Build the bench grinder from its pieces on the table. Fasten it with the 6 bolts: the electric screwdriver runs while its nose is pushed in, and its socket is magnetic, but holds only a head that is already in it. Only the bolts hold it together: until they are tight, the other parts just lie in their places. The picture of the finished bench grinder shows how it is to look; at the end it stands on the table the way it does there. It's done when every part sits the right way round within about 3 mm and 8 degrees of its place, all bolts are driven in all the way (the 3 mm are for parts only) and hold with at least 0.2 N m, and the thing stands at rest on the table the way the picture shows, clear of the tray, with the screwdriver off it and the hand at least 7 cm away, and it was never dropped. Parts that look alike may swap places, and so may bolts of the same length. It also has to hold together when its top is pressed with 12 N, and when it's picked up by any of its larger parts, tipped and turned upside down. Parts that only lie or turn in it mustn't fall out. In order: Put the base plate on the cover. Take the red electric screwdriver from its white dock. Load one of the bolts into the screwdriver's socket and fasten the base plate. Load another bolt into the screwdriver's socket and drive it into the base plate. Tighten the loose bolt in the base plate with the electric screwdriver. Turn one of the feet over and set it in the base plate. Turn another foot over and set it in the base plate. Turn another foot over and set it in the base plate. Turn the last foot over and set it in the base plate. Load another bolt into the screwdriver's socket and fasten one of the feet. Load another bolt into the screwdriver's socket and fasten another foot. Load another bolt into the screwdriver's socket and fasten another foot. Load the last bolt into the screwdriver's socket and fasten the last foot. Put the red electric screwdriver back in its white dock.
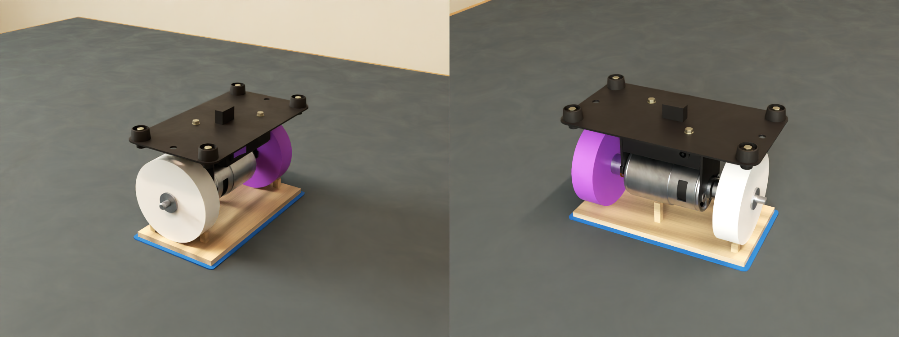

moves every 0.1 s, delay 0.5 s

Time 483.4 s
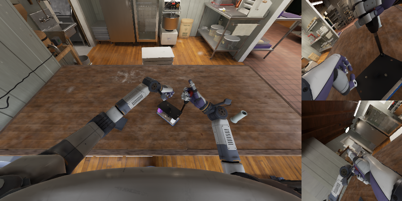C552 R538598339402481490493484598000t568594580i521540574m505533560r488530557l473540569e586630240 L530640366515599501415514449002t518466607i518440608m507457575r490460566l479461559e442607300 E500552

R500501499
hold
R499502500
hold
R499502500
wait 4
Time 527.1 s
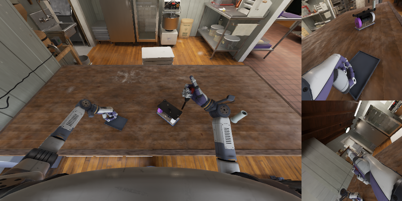C552 R538591339402481490493484598000t568594580i521540574m505533560r488530557l473539569e580631242 L428671339521593470421498438000t518459606i519447607m507455563r490457556l478458551e390612262 E500552

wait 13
Li503514489
hold
Lt501486491
hold
hold
hold
hold
hold
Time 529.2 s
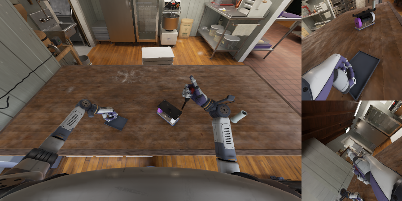C552 R538591339402481490493484598000t568594580i521540574m505533560r488530557l473539569e580631242 L428671339521593471421498438000t518459605i519447607m507455563r490457556l478458551e390612262 E500552

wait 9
R496500499500499498500 L501499500
R490500497501497497500 L504497500500501499500
R479501492502493493500 L512494499500504499500
R466502485503488490500 L524493498500508498500
R457505478504485487500 L537494497500512498500
R453507473505483485500 L548496496500515498500
R453510470507483484500 L555498495500518499500
R455512469508483485500 L557499495500518499500
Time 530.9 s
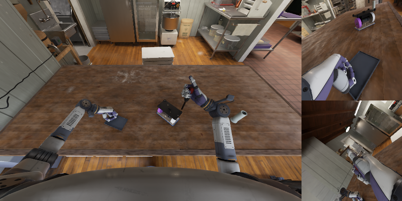C552 R536592338402483487490484598000t568594580i521540574m505533560r488530557l473539569e580631243 L429671339522593470421499439000t518459605i519447607m507455563r490457556l478458551e391612263 E500552

R457515468509482486500 L558500495500519500500
R460517467510482486500 L557501495501519501500
R463520466511482486500 L554504495501518501500
R465523465512481487500 L548508495502516501500
